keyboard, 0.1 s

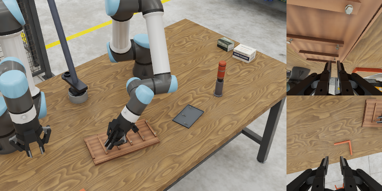R -383 840 766, 0 100 -1, 91 0 42, 30. L -171 1079 1011, -57 78 -26, 51 8 -86, 14. Camera 1140, -2 63 78, 100 2 0

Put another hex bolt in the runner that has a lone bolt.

L> d10 r13 w6 i1 q1 l1
